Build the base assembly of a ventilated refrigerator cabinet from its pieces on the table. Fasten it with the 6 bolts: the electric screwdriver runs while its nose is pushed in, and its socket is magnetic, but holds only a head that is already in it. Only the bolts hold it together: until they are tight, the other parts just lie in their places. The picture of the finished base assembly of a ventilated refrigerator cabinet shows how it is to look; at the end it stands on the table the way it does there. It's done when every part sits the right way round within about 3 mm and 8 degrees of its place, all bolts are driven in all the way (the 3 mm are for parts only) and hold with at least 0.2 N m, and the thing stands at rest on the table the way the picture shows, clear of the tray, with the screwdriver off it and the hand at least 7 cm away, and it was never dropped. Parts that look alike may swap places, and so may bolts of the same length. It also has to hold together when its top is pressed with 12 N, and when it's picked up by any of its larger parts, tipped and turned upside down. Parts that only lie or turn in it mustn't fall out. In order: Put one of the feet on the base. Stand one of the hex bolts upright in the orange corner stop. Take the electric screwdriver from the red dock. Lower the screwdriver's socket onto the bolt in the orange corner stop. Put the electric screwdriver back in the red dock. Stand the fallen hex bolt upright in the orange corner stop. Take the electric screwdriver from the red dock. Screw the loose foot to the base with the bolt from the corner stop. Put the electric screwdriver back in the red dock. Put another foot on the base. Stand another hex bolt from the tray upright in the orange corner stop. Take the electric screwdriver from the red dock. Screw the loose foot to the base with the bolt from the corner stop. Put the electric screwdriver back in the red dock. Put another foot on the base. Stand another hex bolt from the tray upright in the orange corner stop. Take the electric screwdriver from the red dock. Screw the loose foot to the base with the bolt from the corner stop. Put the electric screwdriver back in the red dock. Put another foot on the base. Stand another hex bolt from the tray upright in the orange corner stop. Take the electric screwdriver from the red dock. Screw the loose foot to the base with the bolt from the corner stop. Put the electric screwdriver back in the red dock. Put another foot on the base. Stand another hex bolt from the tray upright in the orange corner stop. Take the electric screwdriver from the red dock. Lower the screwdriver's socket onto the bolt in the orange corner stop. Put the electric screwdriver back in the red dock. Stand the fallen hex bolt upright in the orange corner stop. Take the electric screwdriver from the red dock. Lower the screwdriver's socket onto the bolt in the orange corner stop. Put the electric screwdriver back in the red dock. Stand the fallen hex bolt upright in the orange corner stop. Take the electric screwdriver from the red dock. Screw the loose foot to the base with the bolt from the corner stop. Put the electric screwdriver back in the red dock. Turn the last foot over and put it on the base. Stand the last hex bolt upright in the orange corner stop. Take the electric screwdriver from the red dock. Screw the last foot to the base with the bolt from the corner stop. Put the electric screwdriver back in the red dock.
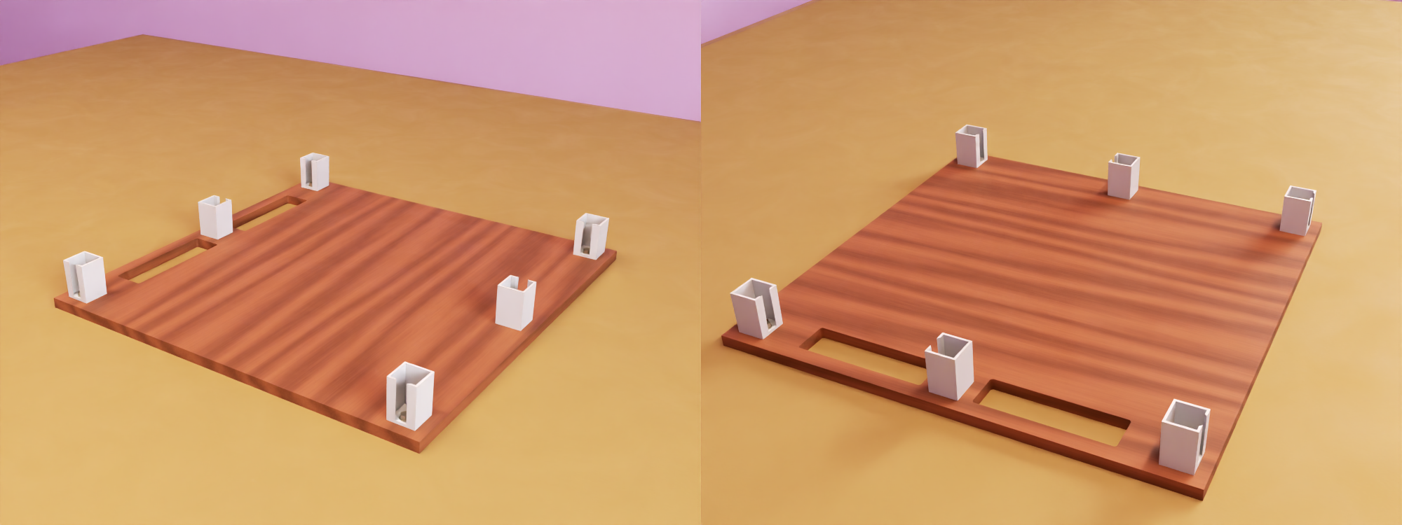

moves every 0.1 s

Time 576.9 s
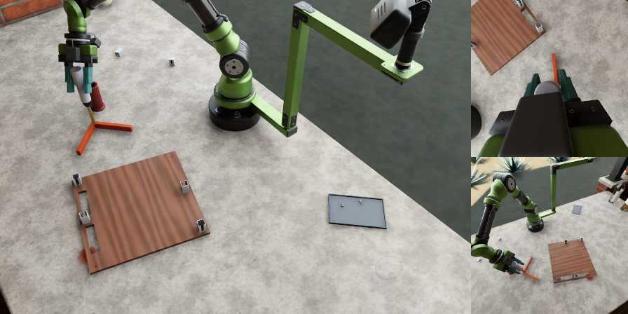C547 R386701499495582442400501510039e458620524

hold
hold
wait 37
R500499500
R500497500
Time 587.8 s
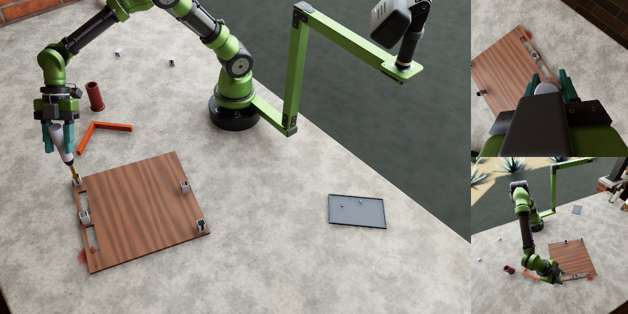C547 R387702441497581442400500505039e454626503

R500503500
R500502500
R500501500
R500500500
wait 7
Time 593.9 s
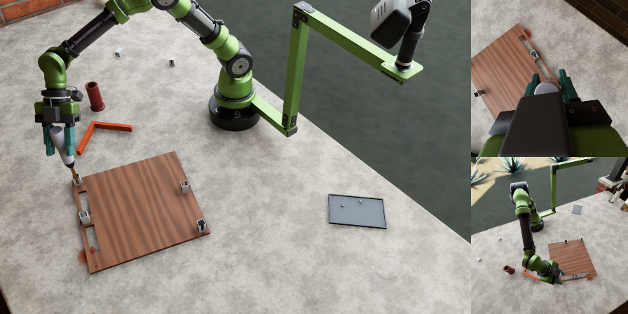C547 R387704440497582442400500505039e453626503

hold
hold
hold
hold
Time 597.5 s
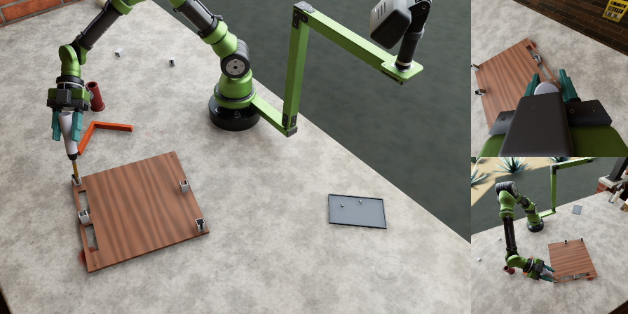C547 R387703453496558419400500505039e450626518

hold
hold
R500498501
R500497501
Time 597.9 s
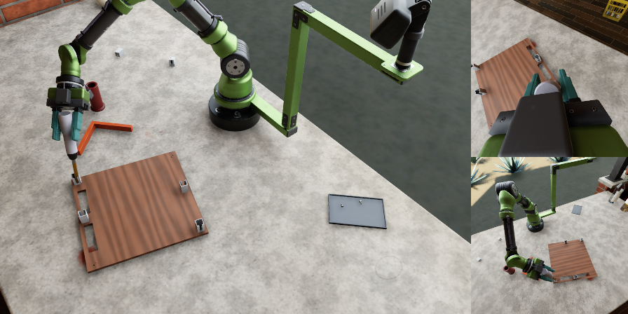C547 R387703453496559419400500505039e450626518

R501495501
R501495500499499499500
hold
hold
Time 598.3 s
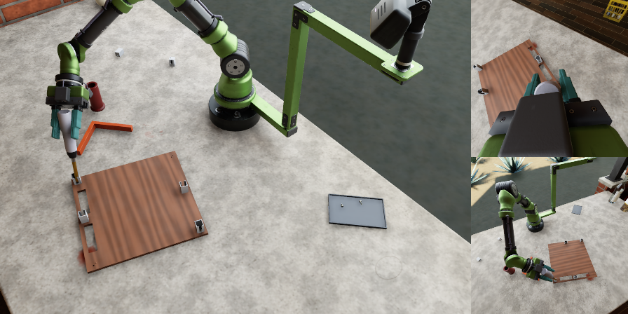C547 R387702453497558419400500504039e451625518

hold
hold
R501499500500500499500
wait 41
R500498501
R500496502
R500492503
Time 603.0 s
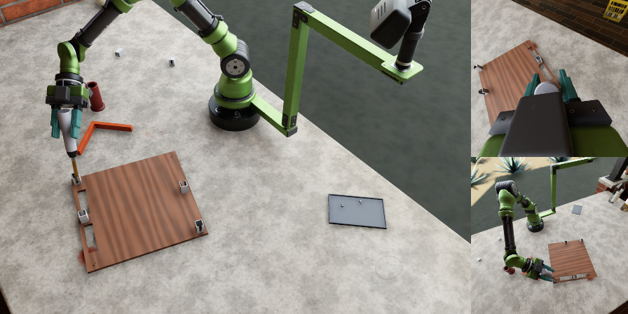C547 R387701453497558419400501504039e451625518

R501488505
R501483508
R500480511501500499500
R499479517503501500500
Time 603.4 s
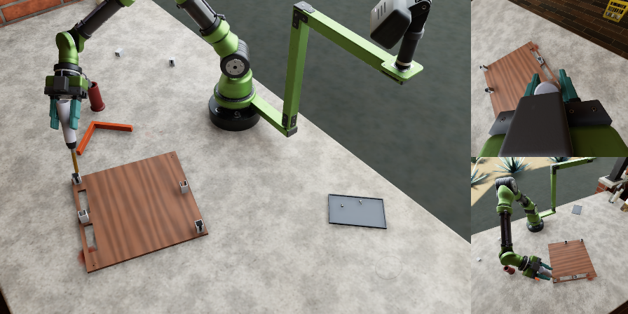C547 R387694457497558419400502504039e454623519

R498479524504501500500
R497480534505502500500
R496482541506503500500
R496483546506503500500
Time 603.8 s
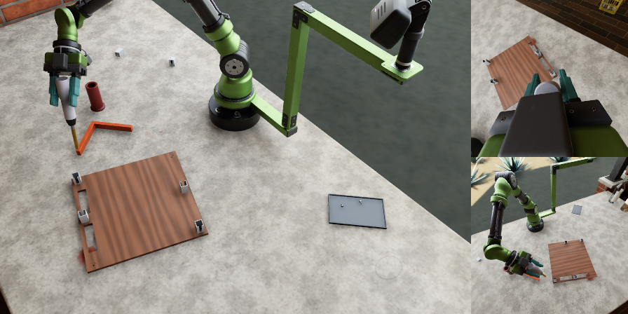C547 R386686471495565424400501508039e460619522

R496485549506503499500
R496487550506503498500
R496488549505503499500
R496490550505504499500
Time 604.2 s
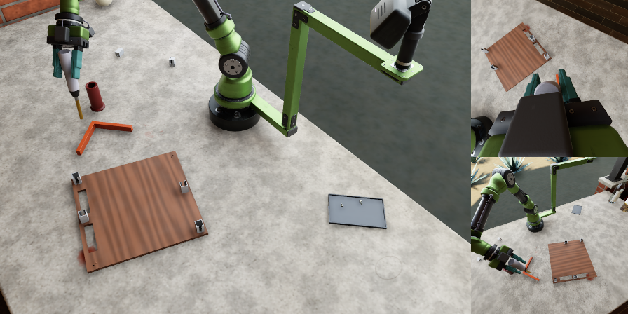C547 R384680492492571430401502513039e463618526

R496492550506504499500
R495495549507503499500
R495497547507503500500
R496500541506503500500
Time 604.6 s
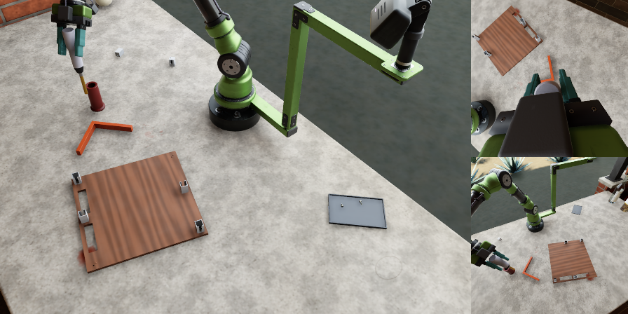C547 R382678514490578438402501518039e462619530

R498503533505503500500
R499505522504502500500
R500504512
R500503505
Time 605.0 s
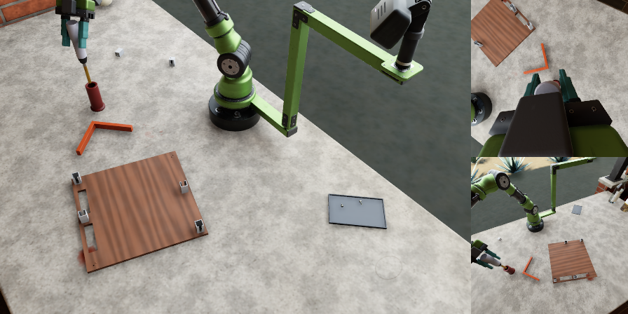C547 R382679524488581443402500521039e461620533

hold
hold
hold
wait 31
R500502501
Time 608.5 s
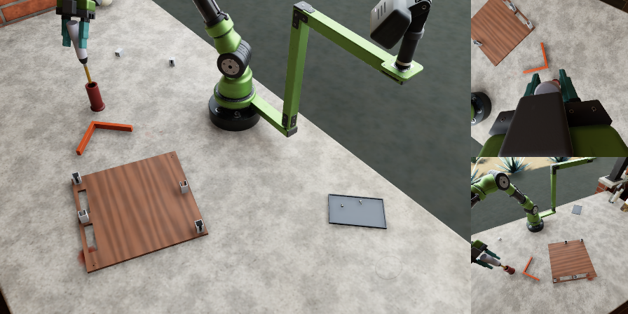C547 R381680524488581443402500521039e461620533

R500506501
R500513501e496501496
R499519501
R500525500
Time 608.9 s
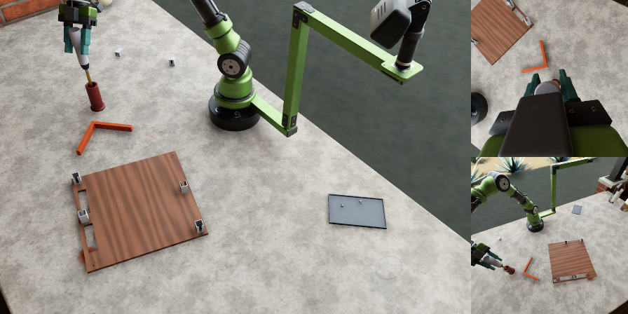C547 R381687525488581443402500521039e459621532

R500529501e492505499
R500528500
R500525500
R500519500
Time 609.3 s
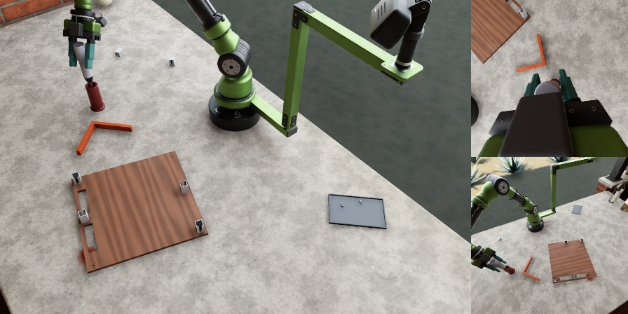C547 R381699525488581442402500521039e456623532

R501514500
R500510501
R500508501
R500506500
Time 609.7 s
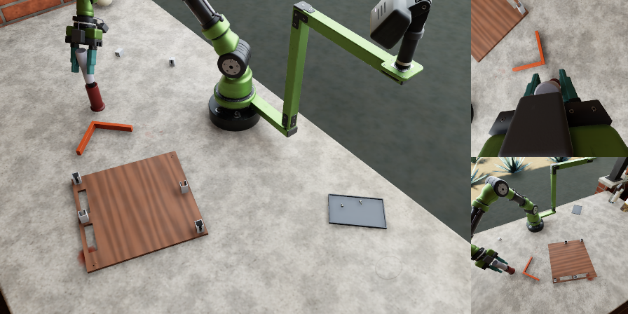C547 R381703525488581443402500521039e454624533

R500504500
hold
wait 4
R500500500500500500523
hold
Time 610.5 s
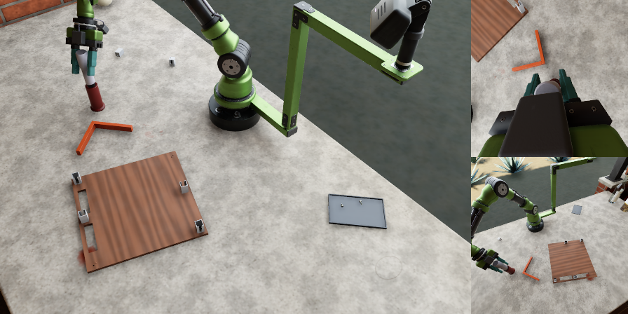C547 R381704525488581442402501521039e454624533

hold
hold
hold
hold
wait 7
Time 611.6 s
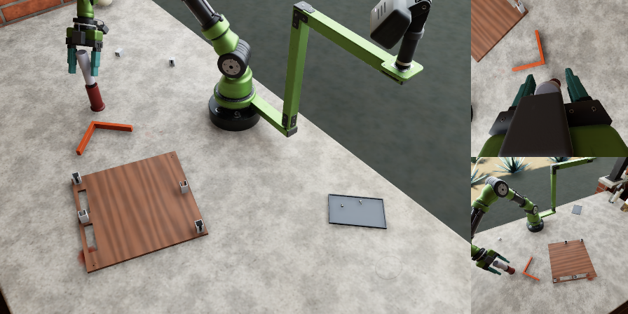C547 R381704525488581443402501521062e454624533

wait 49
R501499503
R502497508
R503494514
R504492520500500500476
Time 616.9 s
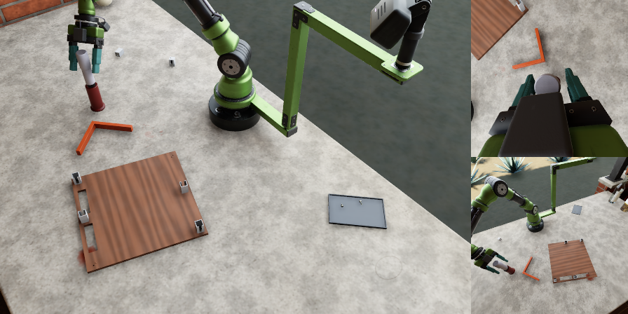C547 R382703528488581443402501521062e454624534

R506491527e500501504
R507491534501500500500
R506495538502501499500e495504504
R506499542504502499500
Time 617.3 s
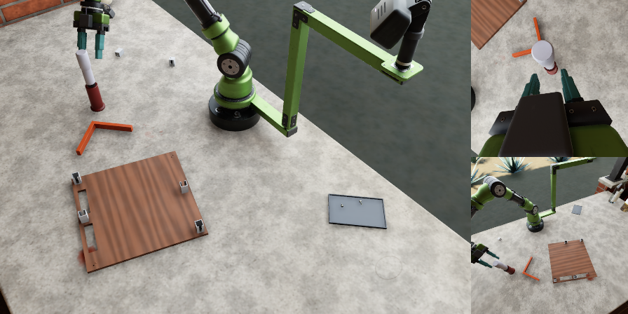C547 R385700542488582444402501522038e454625536

R505505545505502498500e489510507
R504511549507503497500
R504515549507503498500e486515512
R504517550507503498500e484517511
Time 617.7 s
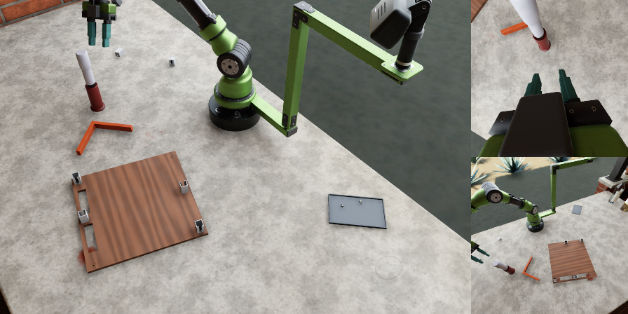C547 R387703563489587452403502526038e448630541

R504518548508503498500
R504519547508504498500e484521512
R504522548507504498500
R502524546507503498500e485526516
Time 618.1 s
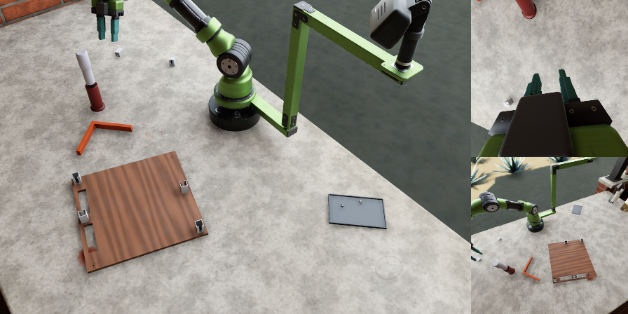C547 R388712584490592462405502531038e442639547

R503526545507504498500e485528515
R503528542507503499500e487529515
R503528539507503499500e489529515
R502527534506503499500
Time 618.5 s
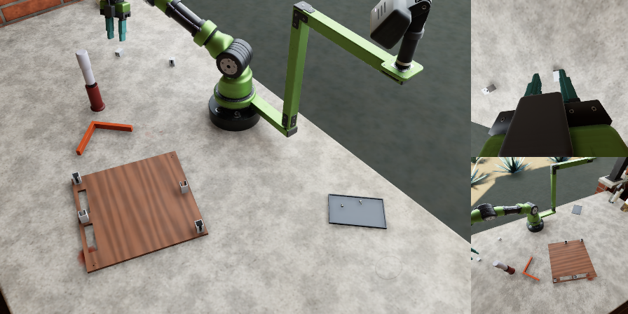C547 R390724603491596472406501535038e436652554

R501525525504502500500e494524512
R500521516
R499515508502501500500e495513502
R499510503
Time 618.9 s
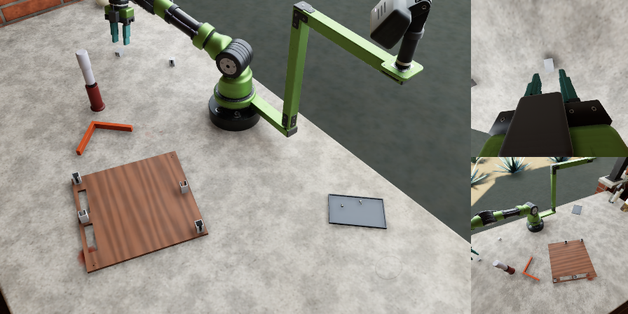C547 R390733610491597476407500537038e434661558

hold
hold
R500500500
hold
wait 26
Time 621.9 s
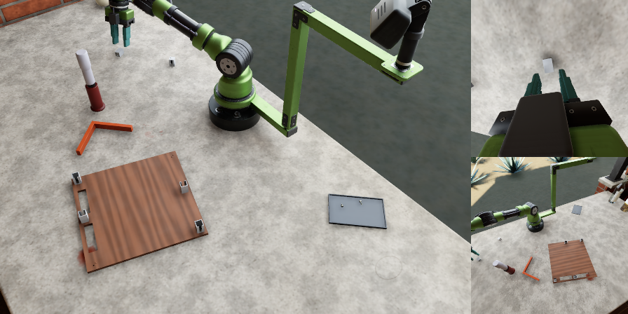C547 R390734610491597477407500538038e433662558

R500502499
R500505499
R499508499
R499511498
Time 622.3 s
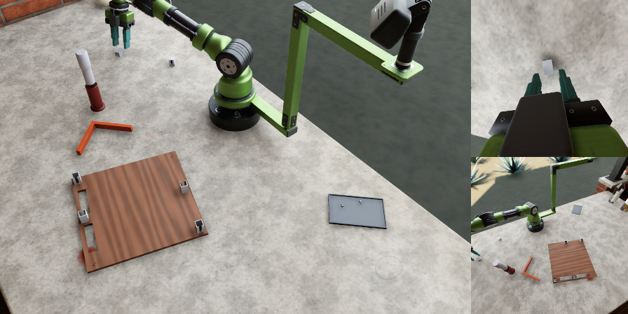C547 R390736610491597477407500538038e433662558

R500511498
R500510499
R499507499
hold
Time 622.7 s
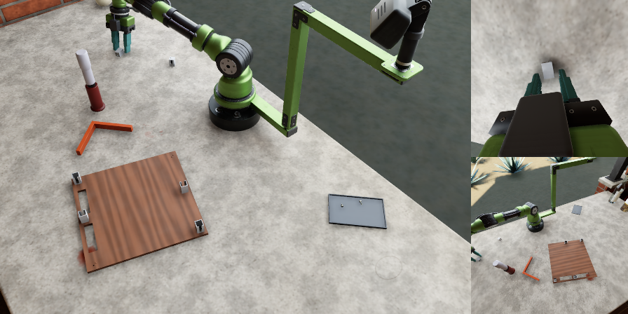C547 R389740609491597477407500538038e432664558

R500501500
R500500500500500500462
R500500500
hold
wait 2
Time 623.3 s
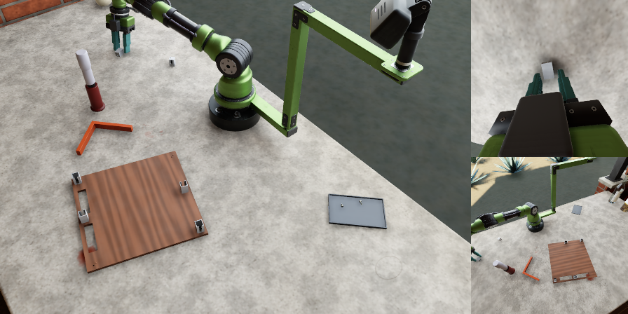C547 R389740609491597477407500538027e432664558

hold
hold
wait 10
R500499500
R500496500
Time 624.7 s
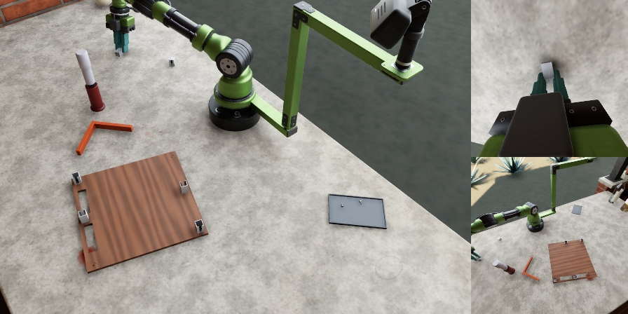C547 R390740609491597477407500538018e432664558

R501492497499502500500
R503488489498505498500
R505485479496508495500
R508484468494513492500e495484476
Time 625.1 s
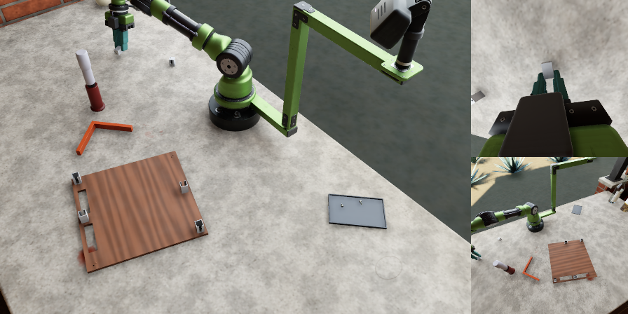C547 R391735603493596473412506546018e432659554

R512485459492517490500
R515486452492520488500
R516487448491521486500e498481464
R517488447491521485500
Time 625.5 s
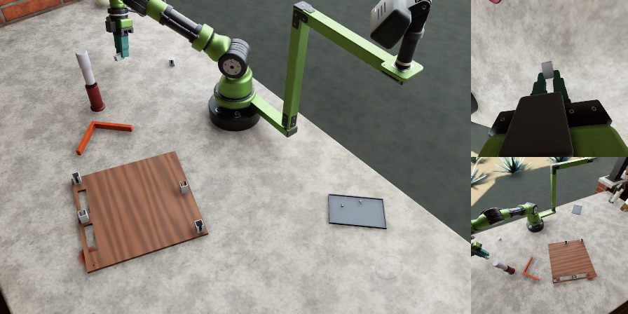C547 R398729582500593463432527568018e431651539

R517488448491521485500
R518489449492521484500e503487468
R519491450492521483500
R520492450492520482500e504492470
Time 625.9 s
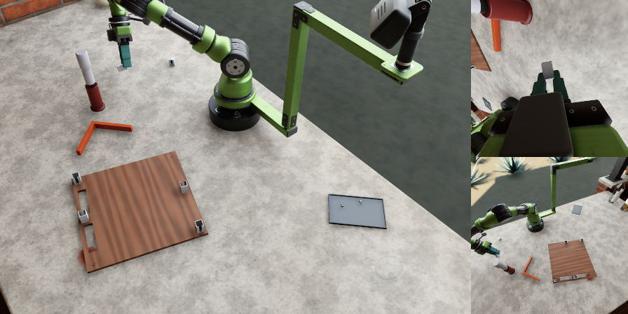C547 R406724560507587452465548581018e433644525

R520493451492519482500
R521495451493519481500
R522496452493518480500e506496473
R522497452493517480500
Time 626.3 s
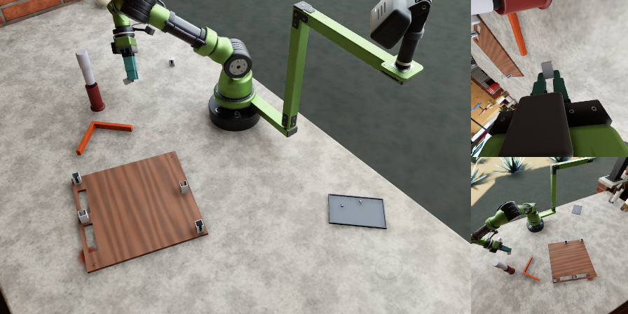C547 R415722539516579440503560580018e435641512

R522497453493517480500
R523498453493516479500e506500475
R523499454494515478500
R522500454494515477500
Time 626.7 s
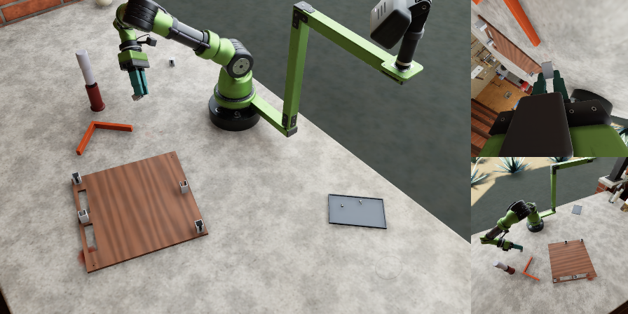C547 R425722519523567429540560569018e438641501

R522500455494514477500e506504477
R523500455494513477500
R524501456495512476500
R523502456495511475500
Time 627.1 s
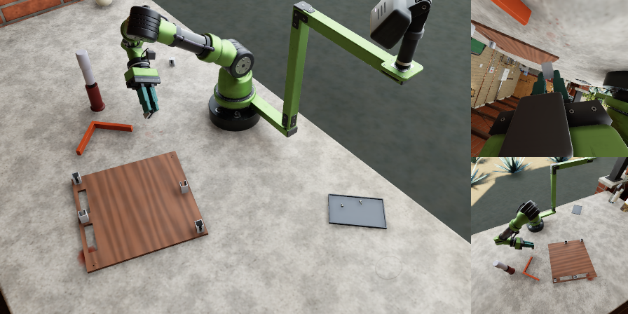C547 R435722499529552419571545554018e442642491

R523503457495511475500
R522504458496510475500
R522505459496509476500e505505487
R521507462496507478500e502503493
